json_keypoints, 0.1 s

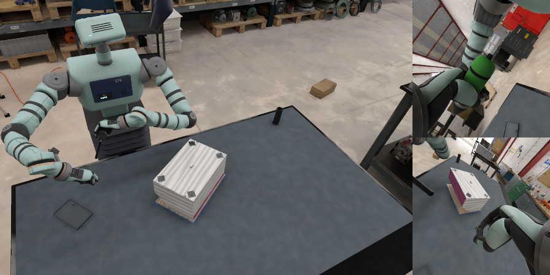R 572 -193 289, -20 7 -98, 37 93 -1, 0, tips 15 35 90, 16 45 91, 6 38 52. L 313 -118 271, 1 -60 -80, 23 78 -58, 0, tips 13 -34 103, 17 -39 104, 4 -37 101. Base. Camera 1314 -112 1151, -64 34 -69, 42 90 5
{"right": {"points": [595.9, -201.8, 405.9, 568.7, -202.5, 288.6, 576.1, -183.9, 288.5], "thumb": [15.1, 34.5, 90.0], "index": [15.8, 44.9, 91.1], "middle": [5.6, 37.9, 52.5]}, "left": {"points": [312.5, -45.7, 367.1, 315.7, -109.9, 265.2, 311.0, -125.5, 276.9], "thumb": [12.6, -34.2, 102.7], "index": [17.4, -39.3, 103.5], "middle": [3.9, -37.2, 101.3]}, "base": [0.0, 0.0, 0.000]}

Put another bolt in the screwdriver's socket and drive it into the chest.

{"right": {"points": [598.4, -198.4, 413.2, 571.1, -199.2, 295.9, 578.3, -180.6, 295.8], "thumb": [15.3, 39.2, 87.8], "index": [16.8, 39.8, 87.9], "middle": [5.6, 37.3, 53.3]}, "left": {"points": [312.5, -45.6, 368.0, 315.8, -109.5, 266.0, 311.1, -125.2, 277.6], "thumb": [18.7, -53.2, 94.6], "index": [15.5, -20.3, 92.3], "middle": [4.0, -36.1, 100.7]}, "base": [0.0, -0.1, 0.000]}
